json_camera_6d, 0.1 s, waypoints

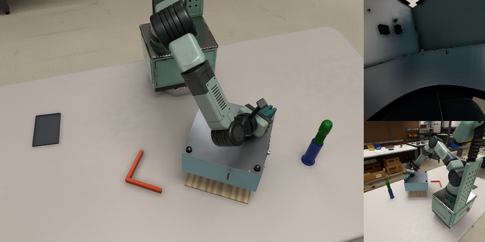R 283 -30 1125, 69 -31 66, -68 -57 45, 5. Camera 1085, 0 -62 -78
{"arm": {"position": [0.283, -0.030, 1.125], "rotation": [-0.238, 0.760, 0.605, -0.683, -0.573, 0.453], "gripper": 0.005}}

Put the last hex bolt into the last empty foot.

{"arm": {"position": [0.283, -0.030, 1.125], "rotation": [-0.238, 0.760, 0.605, -0.683, -0.574, 0.452], "gripper": 0.020}}
